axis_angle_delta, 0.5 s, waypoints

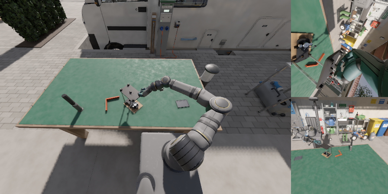R 464 217 223, 50 74 -45, -86 49 -14, 0, tips 14 34 90, 16 45 92, 5 37 59. Base. Head 1 55. Camera 12 160 799, 57 1 -82, 2 -100 0

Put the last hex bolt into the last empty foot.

position: 0.0 0.0 0.0; thumb: 0.1 0.1 0.0; index: 0.0 -0.1 -0.1; middle: 0.0 0.0 0.0
base: 0.0 0.0 0.0
